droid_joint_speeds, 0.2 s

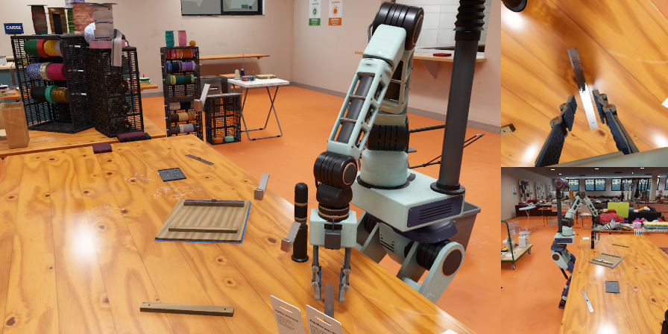R joints -52 32 -20 117 19 34 144, 382 246 56, 0 0 -100, -81 58 0, 38. Torso joints 304. Base. Camera 891 933 620, -40 -86 -31, -90 43 -2

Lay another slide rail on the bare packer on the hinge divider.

[0.03, 0.03, 0.02, 0.00, 0.02, -0.03, -0.03, 0.72, 0.000, 0.000, 0.000, 0.00]
